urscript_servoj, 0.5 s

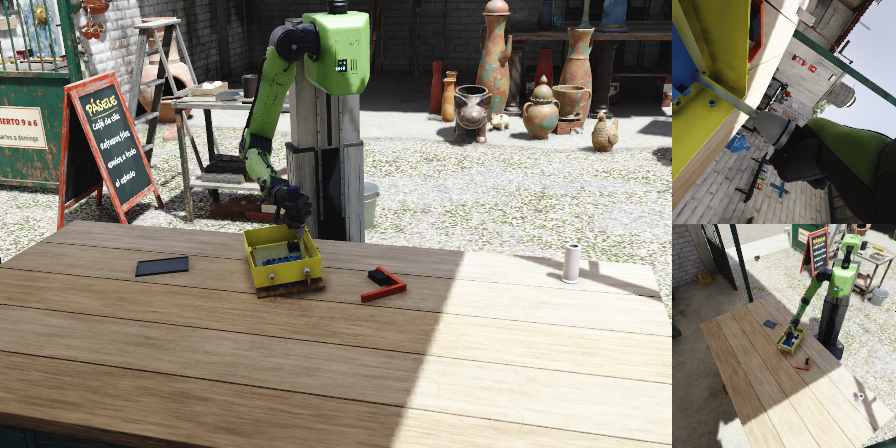R joints -3 22 89 5 -62, 585 -334 959, 82 -58 -5, 58 81 9, 0, tips 37 65 102, 19 34 73, 5 34 72, -9 30 66. Torso joints 793. Base. Camera 2179 -752 1590, -88 30 -37, 34 94 -3
servoj([-0.0534, 0.3892, 1.5586, 0.0808, -1.0771])
rq_move(255)
set_thumb([0.037, 0.065, 0.102])
set_index([0.019, 0.034, 0.073])
set_middle([0.005, 0.034, 0.072])
set_ring([-0.009, 0.030, 0.066])
set_torso([0.793])
set_base([0.000, 0.000, 0.0000])

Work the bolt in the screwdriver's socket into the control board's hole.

servoj([-0.0791, 0.4101, 1.4739, 0.2357, -1.0293])
set_thumb([0.034, 0.074, 0.096])
set_index([0.022, 0.045, 0.055])
set_middle([0.006, 0.045, 0.054])
set_ring([-0.010, 0.042, 0.048])
set_torso([0.792])
set_base([0.000, 0.000, -0.0002])
